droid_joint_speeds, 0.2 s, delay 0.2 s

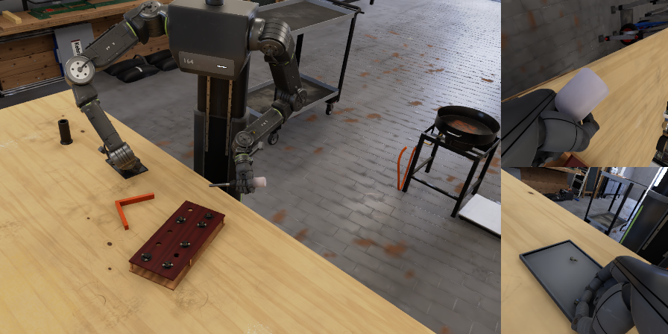R joints 64 35 -126 87 98 -72 -111, 273 -259 761, -8 -36 -93, -98 20 0, 0, tips 15 33 90, 16 44 92, 6 37 60, -8 34 53, -18 33 48. L joints -33 16 -22 113 -65 -45 -127, 360 216 859, 99 4 12, -9 -44 89, 0, tips 30 -55 86, 16 -31 58, 5 -29 58, -8 -26 55, -18 -25 53. Torso joints 818. Base. Camera 1541 431 1787, -81 -14 -57, -22 97 8

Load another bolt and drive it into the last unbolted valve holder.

[0.00, 0.00, 0.00, 0.00, 0.00, 0.00, 0.00, 1.00, 0.000, 0.000, 0.000, 0.000, 0.000, 0.000, 0.000, 0.000, 0.000, 0.000, 0.000, 0.000, 0.000, 0.000, 0.000, 0.00, 0.00, 0.00, 0.00, 0.00, 0.00, 0.00, 1.00, 0.000, 0.000, 0.000, 0.000, 0.000, 0.000, 0.000, 0.000, 0.000, 0.000, 0.000, 0.000, 0.000, 0.000, 0.000, 0.000, 0.000, 0.000, 0.00]
